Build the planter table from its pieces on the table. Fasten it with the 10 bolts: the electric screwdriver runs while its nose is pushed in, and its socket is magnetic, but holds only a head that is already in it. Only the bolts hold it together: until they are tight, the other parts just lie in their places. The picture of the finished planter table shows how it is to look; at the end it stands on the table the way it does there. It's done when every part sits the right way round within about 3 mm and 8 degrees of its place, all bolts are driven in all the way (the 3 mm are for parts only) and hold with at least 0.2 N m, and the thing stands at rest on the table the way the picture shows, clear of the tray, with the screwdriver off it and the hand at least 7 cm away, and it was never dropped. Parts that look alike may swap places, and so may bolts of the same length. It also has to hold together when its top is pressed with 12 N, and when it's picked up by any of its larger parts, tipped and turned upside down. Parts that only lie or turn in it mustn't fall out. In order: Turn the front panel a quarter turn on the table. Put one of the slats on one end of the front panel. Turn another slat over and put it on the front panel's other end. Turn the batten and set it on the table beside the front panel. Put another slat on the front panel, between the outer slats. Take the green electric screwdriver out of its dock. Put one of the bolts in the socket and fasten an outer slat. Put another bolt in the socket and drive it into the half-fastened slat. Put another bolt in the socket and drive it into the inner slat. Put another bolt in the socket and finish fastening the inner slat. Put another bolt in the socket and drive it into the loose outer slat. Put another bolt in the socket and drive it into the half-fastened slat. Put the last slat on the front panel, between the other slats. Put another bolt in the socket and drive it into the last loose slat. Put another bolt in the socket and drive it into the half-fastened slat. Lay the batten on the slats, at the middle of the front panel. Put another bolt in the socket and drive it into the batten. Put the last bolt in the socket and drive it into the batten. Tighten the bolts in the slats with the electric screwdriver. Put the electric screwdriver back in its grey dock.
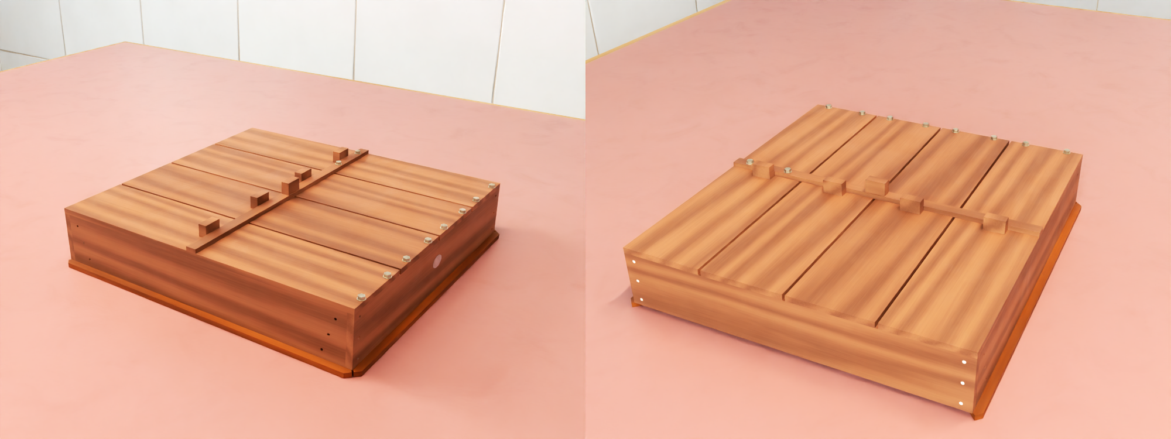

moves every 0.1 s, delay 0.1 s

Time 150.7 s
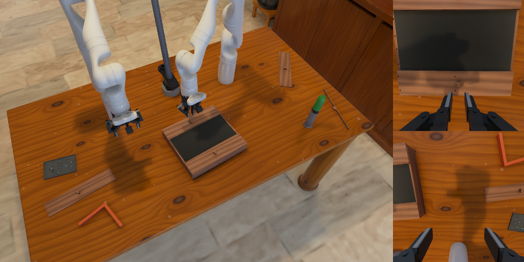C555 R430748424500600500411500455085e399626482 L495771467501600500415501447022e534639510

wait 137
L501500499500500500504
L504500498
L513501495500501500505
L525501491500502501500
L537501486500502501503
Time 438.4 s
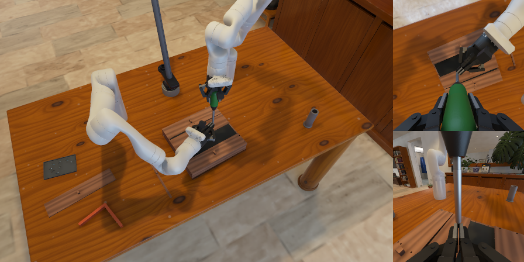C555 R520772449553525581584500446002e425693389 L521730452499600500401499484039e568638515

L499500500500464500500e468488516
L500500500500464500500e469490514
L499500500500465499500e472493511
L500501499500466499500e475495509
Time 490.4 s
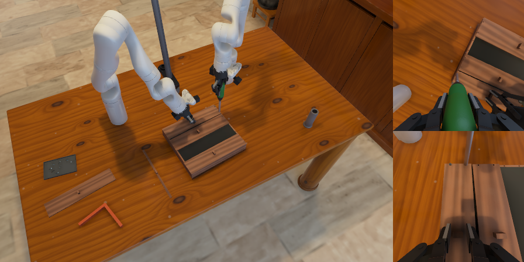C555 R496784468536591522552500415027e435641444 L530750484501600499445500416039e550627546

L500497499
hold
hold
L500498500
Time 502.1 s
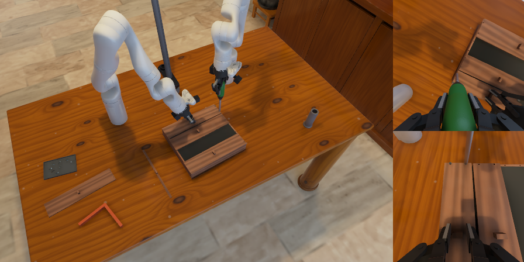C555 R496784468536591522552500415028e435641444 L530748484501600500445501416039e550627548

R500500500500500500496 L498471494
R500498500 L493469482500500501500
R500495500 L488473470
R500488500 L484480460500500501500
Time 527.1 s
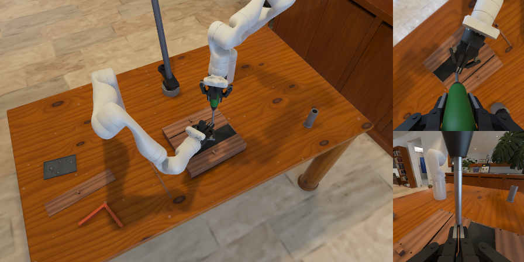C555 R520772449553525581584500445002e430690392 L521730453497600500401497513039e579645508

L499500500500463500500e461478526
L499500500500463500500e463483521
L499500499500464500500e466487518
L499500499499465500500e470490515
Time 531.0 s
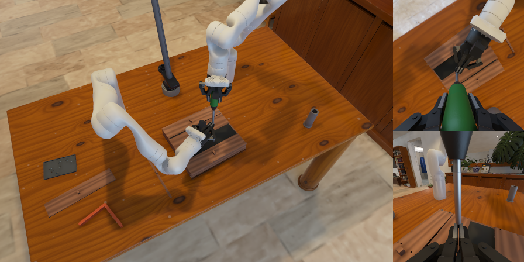C555 R520772449552525581584500446002e430689392 L521731453498600500401498512039e576642510

L500501499500499501500
L499501499500480500500e481484515
L498500500500467500500e465474527
L499500500499462500500e461474530
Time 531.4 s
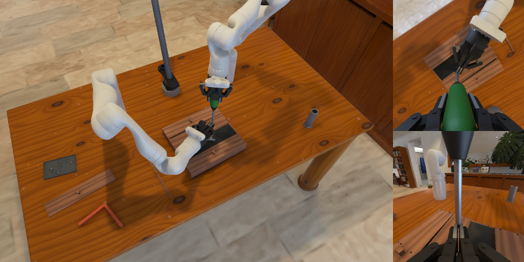C555 R520772449553525581584500445002e430690392 L521731453497600501400497501039e577644509

L499500500499463499500e462479526
L499499500499464499500e464484521
L500499500499464500500e468488517
L500500499499465500500e472491514
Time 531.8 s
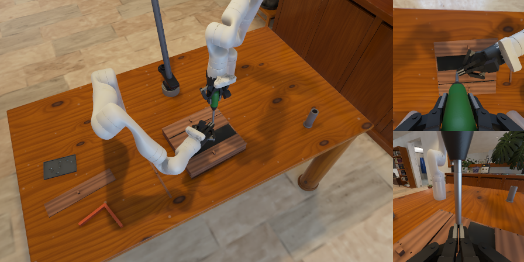C555 R520772449553525581584500445002e430690392 L521731452498600499415498448039e562635519

L500500499500466500500e474494511
L499500499500474500500
L500500500500488500500e491498504
hold
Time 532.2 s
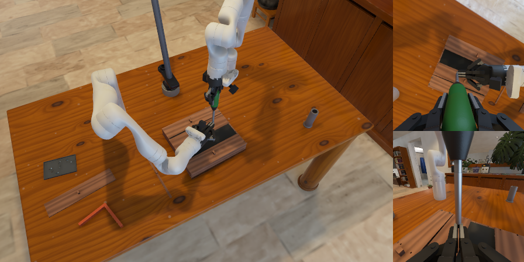C555 R520772449553525581584500446002e430690392 L521731452499600498445498417039e552632524

hold
hold
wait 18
R500500500500500500514
R500500500500500500503
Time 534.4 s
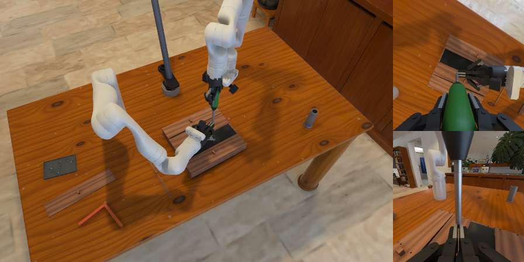C555 R520772449553525581584500446002e430690392 L521731452499600498445498417039e550632525

hold
hold
hold
L500495500
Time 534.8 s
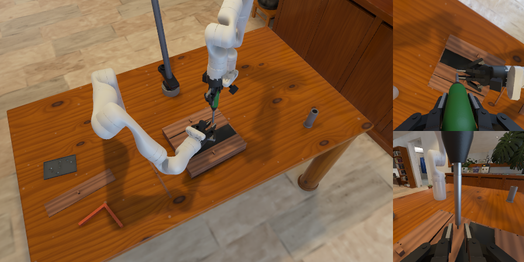C555 R520772449553525581584500446020e430690392 L521731452499600498445498417039e550632524

L500490499
L499487499
L499488500
L499492500
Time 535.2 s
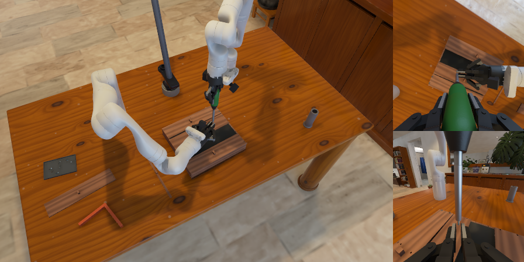C555 R520772449553525581584500446008e430690392 L521728452498600498445498417039e550632525

hold
hold
L500499500
hold
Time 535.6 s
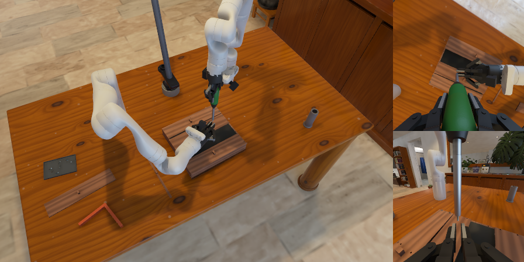C555 R520772449553525581584500446008e430690392 L520726452499600498445498417039e550632525

hold
hold
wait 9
R499500499 L501499501
R498500498 L502499504
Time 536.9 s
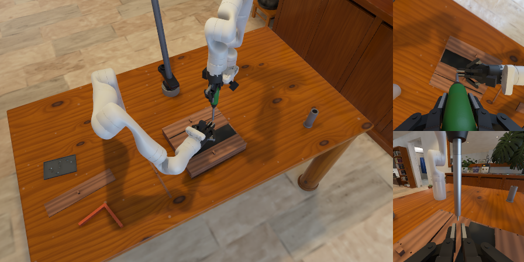C555 R520772449553525581584500446008e430690392 L520726452499600498445498417039e550632525

R497500495 L506499511
R494500491499501502500 L510501522
R490501491496503505506 L515508532
R487502496492505509500 L518517538
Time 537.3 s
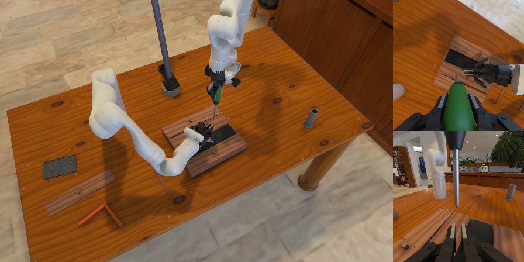C555 R518772446553527580583501444008e429689392 L524727459498600498445498417039e551630531

R487503502489508512512 L520524539499499501500
R488504505487511514500e495445535 L517527537
R487504508486512515505 L514526530500500500500
R487503509485513514500 L509523519
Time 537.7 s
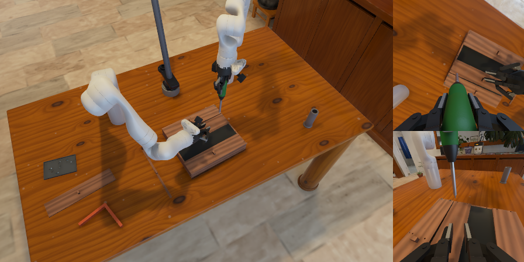C555 R512774448556549567574506433025e426671401 L531738475497600497445496416039e550627546

R487503508486514513506 L505517509
R488504507487513511500 L502509503
R489504506488511509500 L500503501
R492504505490510507500 L500500500
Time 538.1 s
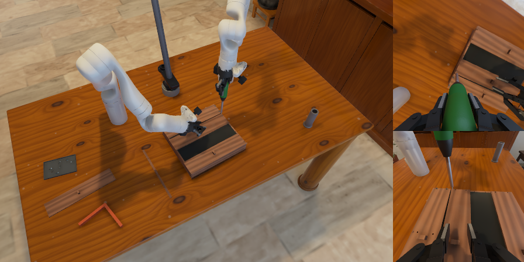C555 R507775451556570544559503419032e424652419 L533745478498600497445496416039e550627548

R494505504494507505500
R497506502497503503500
R499505500499501501505
hold
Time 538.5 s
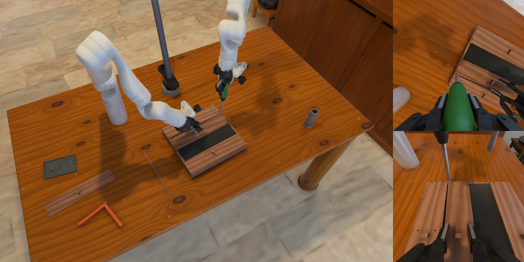C555 R505777452555577533552500414032e424647426 L533745478498600497445497416039e550627548

R500501500
R500500500500500500496
hold
R500500500
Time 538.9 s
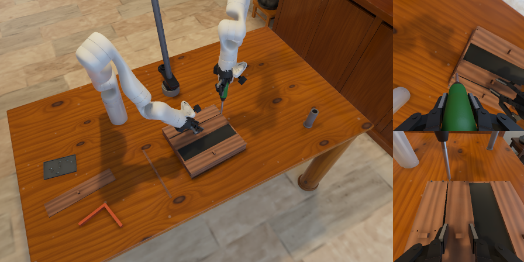C555 R505778452555577533552500414037e424647425 L533745478498600497445497416039e550627548

hold
hold
hold
hold
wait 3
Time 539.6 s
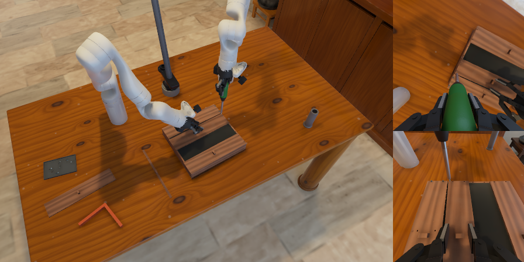C555 R505778452555577533552500414034e424647425 L533745478498600497445497416039e550627548

hold
hold
hold
hold
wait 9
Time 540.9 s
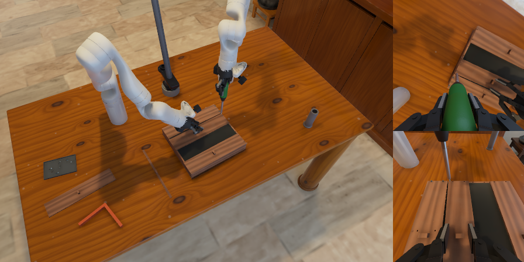C555 R505778452555577533552500414034e424647425 L533745478498600497445497416039e550627548

hold
hold
hold
hold
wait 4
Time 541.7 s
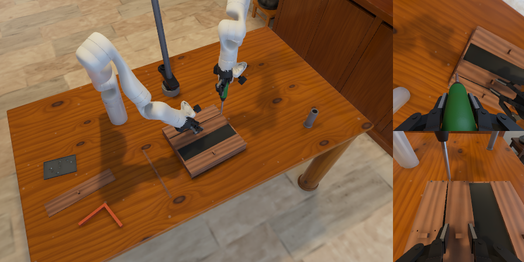C555 R505778452555577533552500414034e424647425 L533745478498600497445497416039e550627548

hold
hold
hold
hold
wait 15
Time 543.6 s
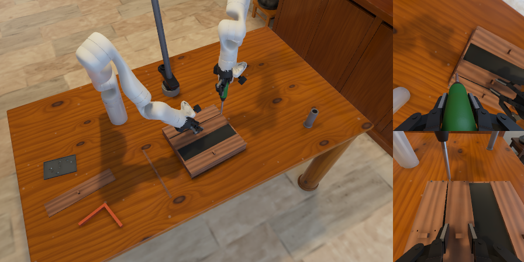C555 R505778452555577533552500414034e424647425 L533745478498600497445497416039e550627548

hold
hold
hold
hold
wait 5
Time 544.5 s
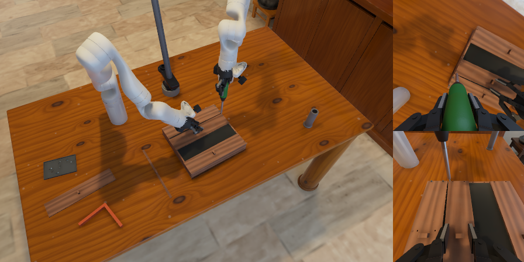C555 R505778452555577533552500414034e424647425 L533745478498600497445497416039e550627548

hold
hold
hold
hold
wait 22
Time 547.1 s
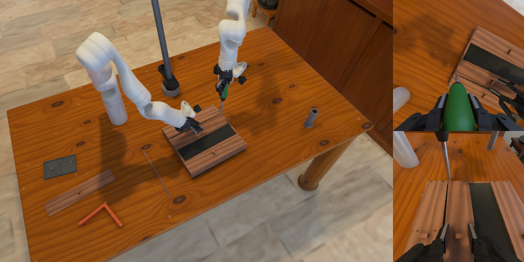C555 R505778452555577533552500414034e424647425 L533745478498600497445497416039e550627548

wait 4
R500502500 L501500499
R500504500 L503501497
R500507501 L505502497
R500510501 L505502497
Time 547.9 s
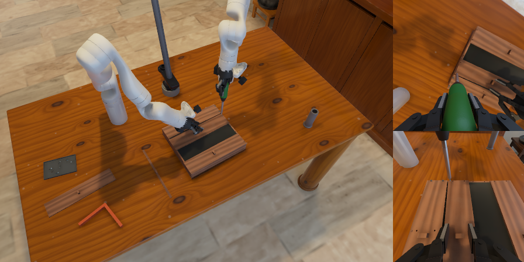C555 R505779452555577533551500414034e424648424 L534746478498600497445497416039e551627547

R499511500 L504501498
R499509499 L502501499
R500506499
R500504500 L500501500
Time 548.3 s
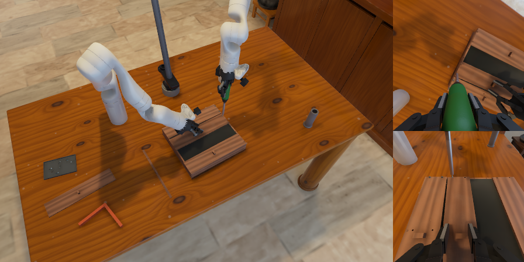C555 R505783452555577533552500414034e424652419 L536746477498600497445497416039e551627546

L500501500
L500502501
hold
L500501501
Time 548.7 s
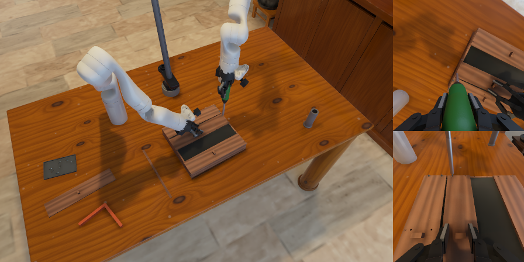C555 R505784452555577533552500414034e424654417 L536747477498600497445496416039e551627546

hold
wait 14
R500500500500500500485
L500500501
L500501501
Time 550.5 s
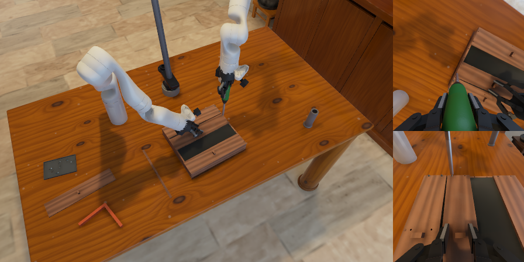C555 R505784452555577533552500414034e424654417 L536748477498600497445496416039e551627545

L500501500
hold
L500500500
L500500500
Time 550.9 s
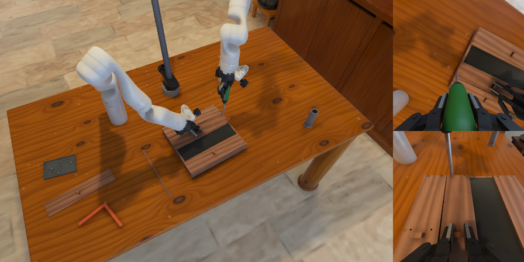C555 R505784452555577533551500414019e424654417 L536749477498600497445497416039e551627545

hold
hold
hold
hold
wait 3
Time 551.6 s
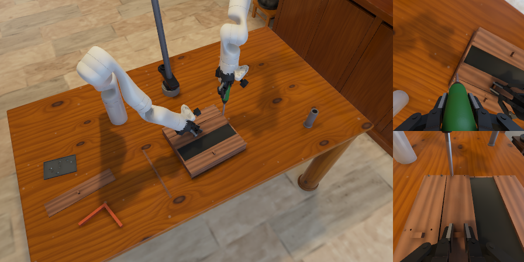C555 R505784452555577533552500414019e424654417 L536749477498600497445497416039e551627545

hold
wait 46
L498501499500500499500
L496503497501500498500
L496506497501500498500
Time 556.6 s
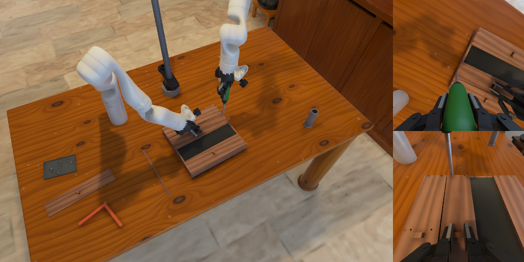C555 R505784452555577533552500414019e424654417 L535749477499600498445498416039e551627545

L498509499501500499500
L500508501
hold
L500508502
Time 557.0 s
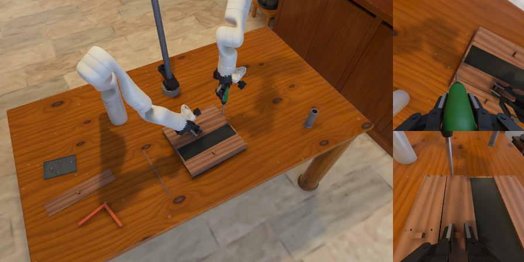C555 R505784452555577533552500414019e424654417 L534750476501600499445500416039e551628541

hold
L501507501
L501507501
L501507501
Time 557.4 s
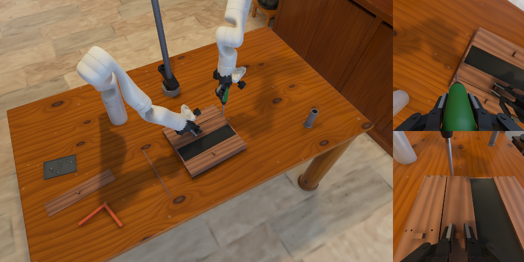C555 R505784452555577533552500414019e424654417 L534750476501600499445500416039e551628541

hold
L500506502
L500506501
hold
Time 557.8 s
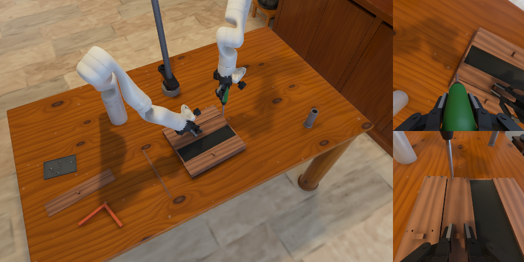C555 R505784452555577533552500414019e424654417 L534751476501600499445500416039e551628541

hold
hold
hold
hold
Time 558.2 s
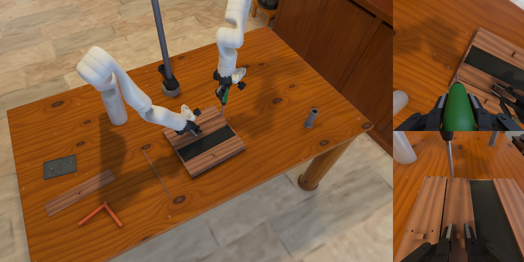C555 R505784452555577533552500414019e424654417 L534751476501600499445500416039e551628541

hold
L500505501
hold
hold
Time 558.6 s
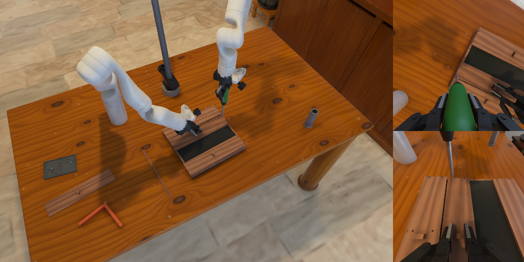C555 R505784452555577533552500414019e424654417 L534751476501600499445500416039e551628540

L501504501
hold
hold
hold
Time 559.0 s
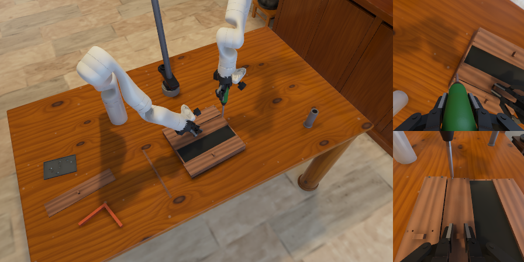C555 R505784452555577533552500414019e424654417 L534751476501600499445500416039e551628540

hold
hold
L501505501
L501505501
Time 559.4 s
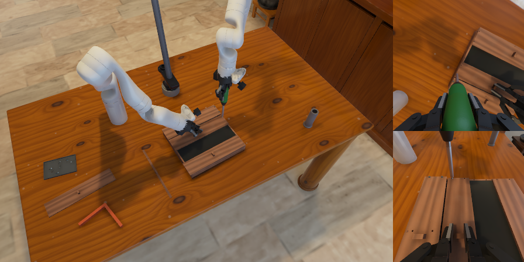C555 R505784452555577533552500414019e424654417 L534751476501600499445500416039e551628540

hold
hold
hold
hold
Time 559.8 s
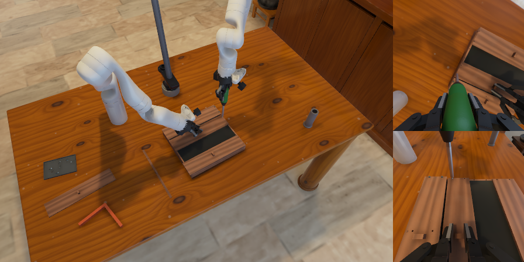C555 R505784452555577533552500414019e424654417 L534751476501600499445500416039e551628540

hold
hold
L501504501
L501503502
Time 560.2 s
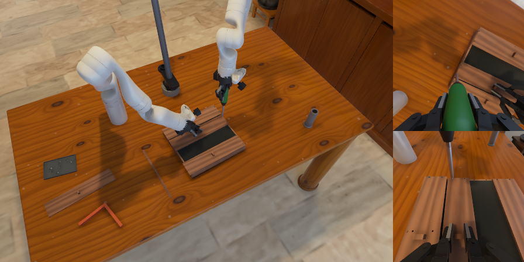C555 R505784452555577533552500414019e424654417 L534751476501600499445500416039e551628540

L500499502
L500497501
L500498500
L501497500
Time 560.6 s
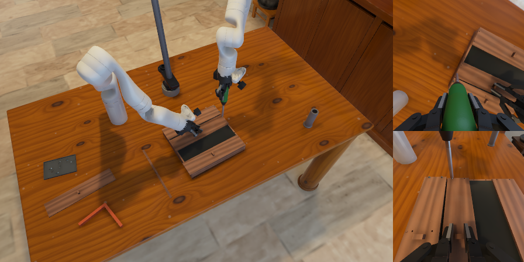C555 R505784452555577533552500414019e424654417 L534751476501600499445500416039e551628541

L501496500
hold
L500497500
hold
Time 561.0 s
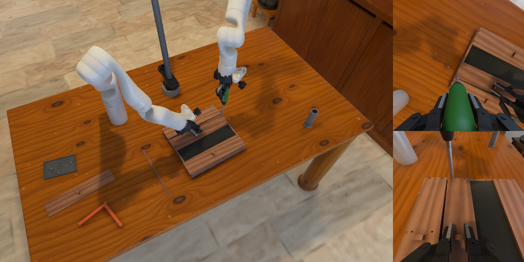C555 R505783453555576534552500415019e424654417 L534750476500600499445500416039e551628541

hold
hold
hold
hold
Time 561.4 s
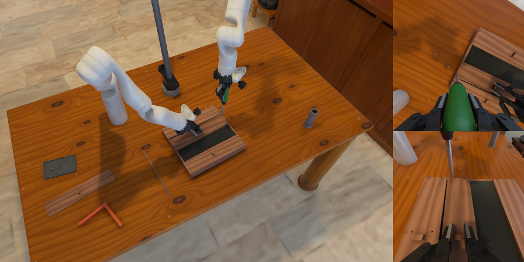C555 R505783453555576534552500415019e424654417 L534750477501600499445500416039e551628541

hold
hold
hold
hold
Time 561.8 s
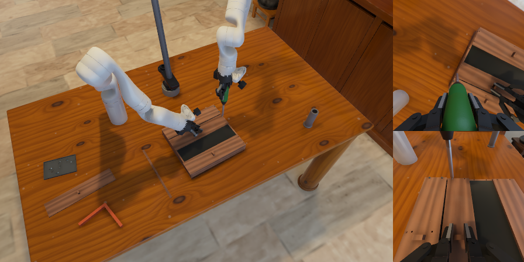C555 R505784452555576534552500414019e424654417 L534750477501600499445500416039e551628542

hold
hold
hold
hold
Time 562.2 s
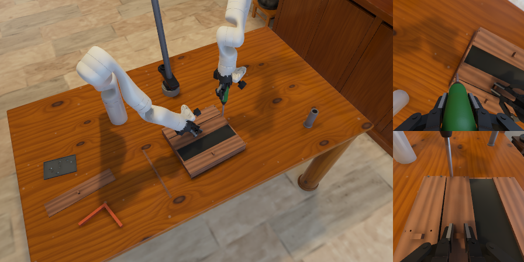C555 R505784452555577533551500414019e424654417 L534750476501600499445500416039e551628542

hold
hold
hold
hold
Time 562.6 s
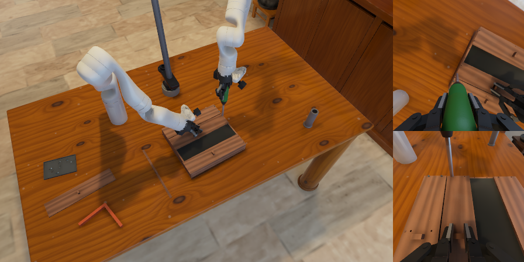C555 R505784452555577533552500414019e424654417 L534750476500600499445500416039e551628541

hold
hold
hold
hold
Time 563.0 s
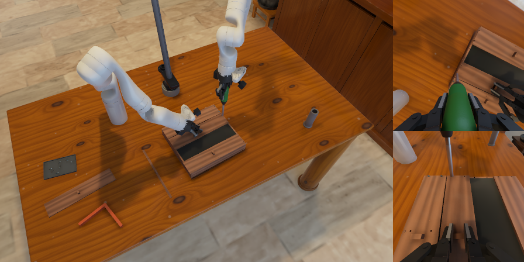C555 R505784452555577533552500414019e424654417 L534750476500600499445500416039e551628542

hold
hold
hold
hold
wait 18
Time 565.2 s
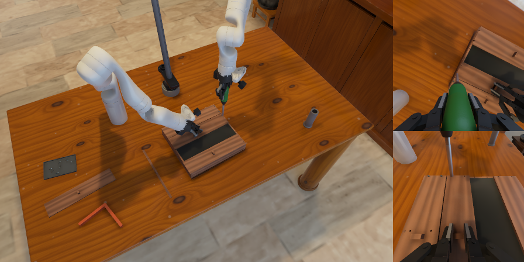C555 R505784452555577533552500414019e424654417 L534750476501600499445500416039e551628542

hold
hold
hold
hold
hold
hold
hold
hold
hold
R499500501
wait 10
L500501500
